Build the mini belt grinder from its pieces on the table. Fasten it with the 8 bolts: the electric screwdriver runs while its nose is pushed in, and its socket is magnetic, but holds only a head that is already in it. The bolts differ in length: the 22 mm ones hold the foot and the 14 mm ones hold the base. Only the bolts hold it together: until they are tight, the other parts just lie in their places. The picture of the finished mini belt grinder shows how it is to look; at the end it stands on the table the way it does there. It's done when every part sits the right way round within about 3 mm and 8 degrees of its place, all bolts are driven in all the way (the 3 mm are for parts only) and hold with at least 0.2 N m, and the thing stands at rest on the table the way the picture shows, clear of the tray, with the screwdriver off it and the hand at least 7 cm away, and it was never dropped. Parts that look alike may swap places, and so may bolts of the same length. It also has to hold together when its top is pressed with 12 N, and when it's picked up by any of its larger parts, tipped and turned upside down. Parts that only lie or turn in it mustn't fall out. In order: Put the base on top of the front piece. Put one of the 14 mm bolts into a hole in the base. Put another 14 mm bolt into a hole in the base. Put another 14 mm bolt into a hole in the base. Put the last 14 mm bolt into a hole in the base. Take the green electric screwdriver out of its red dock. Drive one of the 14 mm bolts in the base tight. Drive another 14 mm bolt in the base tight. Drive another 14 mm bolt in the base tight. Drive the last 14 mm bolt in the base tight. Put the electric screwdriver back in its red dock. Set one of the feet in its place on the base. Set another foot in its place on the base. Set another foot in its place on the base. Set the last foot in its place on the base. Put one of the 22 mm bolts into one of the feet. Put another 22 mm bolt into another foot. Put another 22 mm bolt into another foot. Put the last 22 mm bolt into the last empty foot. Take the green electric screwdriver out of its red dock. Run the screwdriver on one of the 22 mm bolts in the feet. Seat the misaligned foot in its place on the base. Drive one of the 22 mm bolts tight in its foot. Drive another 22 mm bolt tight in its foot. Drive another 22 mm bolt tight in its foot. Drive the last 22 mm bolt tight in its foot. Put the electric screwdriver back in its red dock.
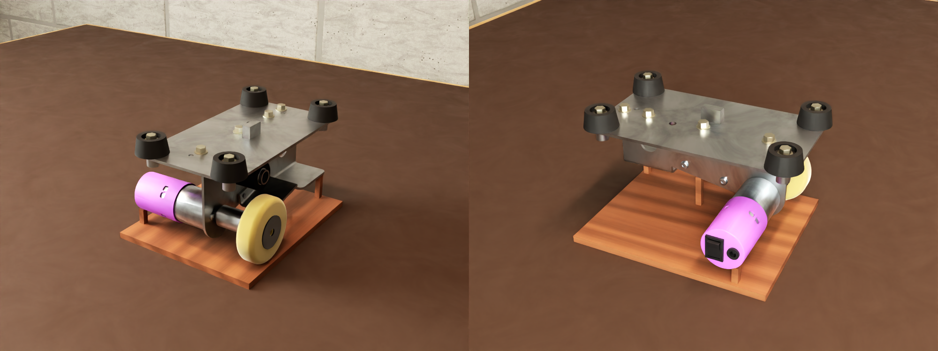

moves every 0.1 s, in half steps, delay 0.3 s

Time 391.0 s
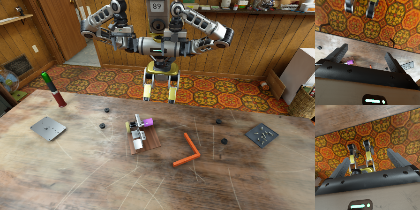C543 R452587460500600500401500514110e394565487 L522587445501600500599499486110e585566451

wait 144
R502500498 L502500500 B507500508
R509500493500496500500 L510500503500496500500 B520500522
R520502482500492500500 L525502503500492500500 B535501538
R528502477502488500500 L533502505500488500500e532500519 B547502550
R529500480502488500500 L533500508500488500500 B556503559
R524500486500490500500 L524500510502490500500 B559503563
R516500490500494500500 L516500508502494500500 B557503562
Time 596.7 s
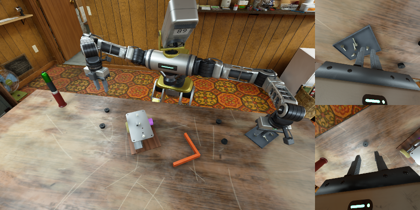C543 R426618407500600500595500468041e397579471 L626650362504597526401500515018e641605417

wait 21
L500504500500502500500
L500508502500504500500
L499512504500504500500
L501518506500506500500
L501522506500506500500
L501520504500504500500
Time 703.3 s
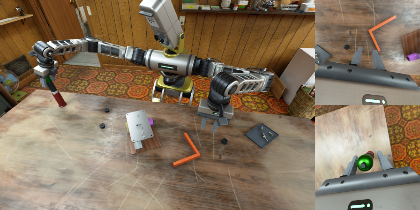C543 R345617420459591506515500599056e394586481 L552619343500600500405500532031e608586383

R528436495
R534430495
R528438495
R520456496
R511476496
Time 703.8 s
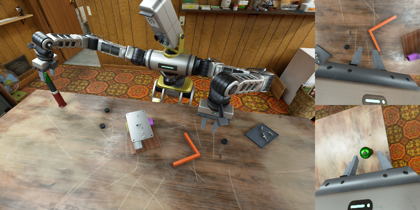C543 R349607419459591506515500599056e395582480 L552619343500600500405500532031e608586383

R504490498
hold
hold
hold
hold
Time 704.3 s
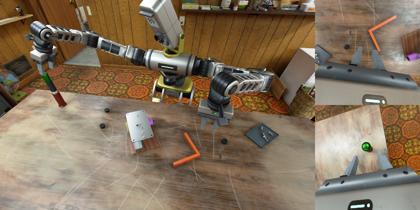C543 R354597418459591506515500599056e397577477 L552619343500600500405500532031e608586383

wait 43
E511502
E536507
E569513
E602519
E626523
E637525
E632524
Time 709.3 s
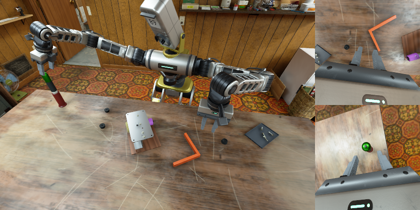C543 R354597418459591506515500599056e397577477 L552619343500600500405500532031e608586383

E613520
E582514
hold
hold
hold
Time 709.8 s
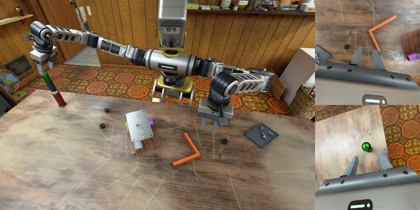C543 R354597418459591506515500599056e397577477 L552619343500600500405500532031e608586383

hold
hold
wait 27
R509502495500502496500 L505502507502500498500
R519506488499502492500 L514504518504500498515
R541518474498506486500 L528508533508502497500e526498517
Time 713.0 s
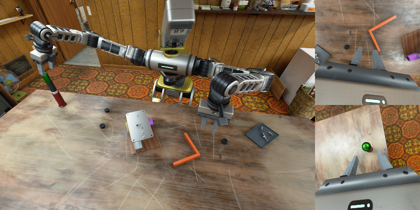C543 R354597418459591506515500599056e397577477 L552619343500600500405500532031e608586383

R563532463495510475500 L541514551513502495500e539492528
R576546452493512469500 L549518562515502496500
R580556449492514467500 L555524568517504494500
R576564454492514467500 L558528573519504494500
R565564463491512469500 L562534575521504492500
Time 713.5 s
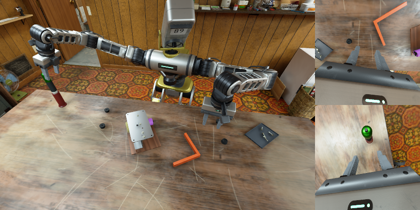C543 R365602412472596506521500598056e398577474 L559621352503600507406500533046e613586387

R543550475492510477500 L562538575521504492500
R524534485496506485500 L559542571519504492500
R511518493497502492500 L553546564519504492500
L546552559519504492500
L539552551517504494500
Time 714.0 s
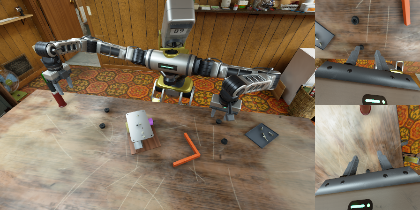C543 R380616402496600501531500595056e396581469 L573629370508597522407500537046e627593397

R500500500 L532550542513502495500
L519540528508502497500
L510526515504502496500
L503512506
hold
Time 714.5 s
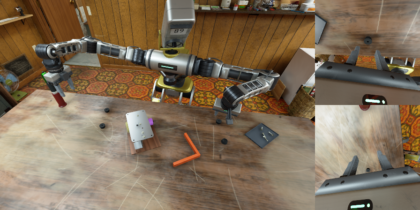C543 R381619401500600500532500595056e396583469 L585643385515592536408500540046e635601407

hold
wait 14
L500506500
L500516498
L500526498
L500534498
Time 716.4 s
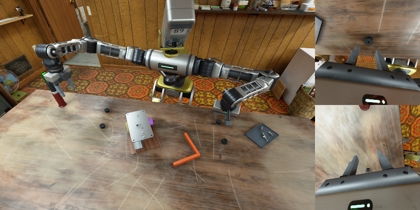C543 R381619401500600500532500595056e396583469 L586646387517591537409500540046e636602408

L500536500
L500534500
L500526502
L500516502
hold
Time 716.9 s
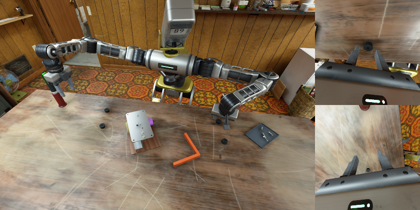C543 R381619401500600500532500595056e396583469 L586653386517591537409500540046e636603408

L500502500
L500502500500500500460
L500500500500500500460
L500500500500500500460
hold
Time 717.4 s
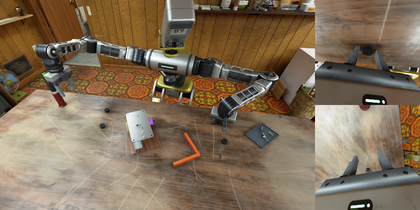C543 R381619401500600500532500595056e396583469 L586656387517591537409500540046e636604408

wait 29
R506500503504504500500 L500498500
R513500508508512503500 L500494500
R527500513513522506490e507484495 L500486500500500502500
R542500517521534506500 L496478500
R560498521529544507500 L484468496497504508500e498488498
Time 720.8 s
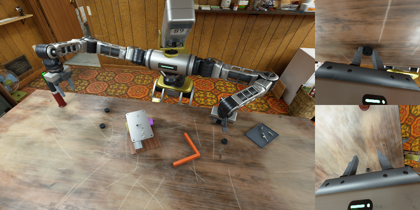C543 R382619402500600501533499594056e396582469 L586657387517591537409500540029e636604408

R574498518538556506500 L469456492494508515500
R583496515540560502500e526472449 L451448488493512525500
R585496510540560498500e538462448 L429446484490516535500e490484485
R590494504541560493500e546454447 L416446481490518539500
R595494496540562488500e548458445 L408448480489518541500
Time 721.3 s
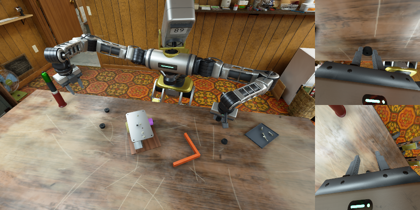C543 R395618406498597524563483575046e399577464 L583649386512593534410496543029e636602408

R598494489540564484500e544472447 L404454477491518543500
R599492481536564480500e531490453 L400456477493518544500
R595492474533562475500e506518468 L396460478495518546500
R590494470529560471500e481542486 L394462480497520546500
R588496466526560467500e466558502 L392464478497520546500
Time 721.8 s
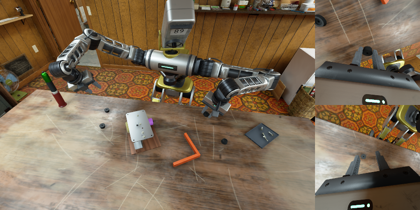C543 R417617407523583550588461526046e410567449 L563637382487595527422473557029e631597402

R589494460524564464500e456568515 L392464476499518546500
R590490454521566460500e455564527 L396466478501518546500
R586488447515566457500 L400468481501518544500
R579486440509564459500 L401470481503518545500
R568486435505562458500 L401472481505518545500
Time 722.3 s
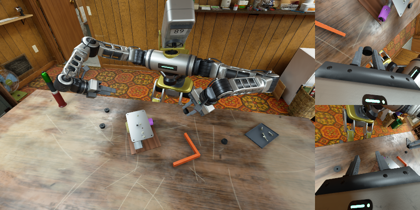C543 R444616398573554542568440458046e406578446 L532625375451582530453447571029e622594391

R560488432500560460500 L400474481507518543500
R556488428496556461500 L400476481507518543500
R548490435493548469500 L405478483507516541500
R538496450494536479500e496522500 L415480485510514537500e427532470
R528498467495522489500 L433484489509512529500
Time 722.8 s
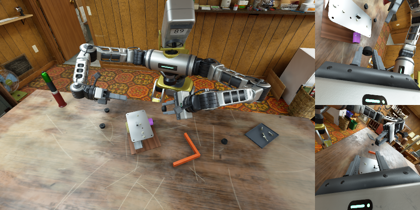C543 R465613382598518496510431429046e399588454 L505616370429556543491433573029e607598380

R520498482496510496500 L455492493506508519500
R513498491498504498500 L474496497503504510500
hold
hold
L502500498500498500500
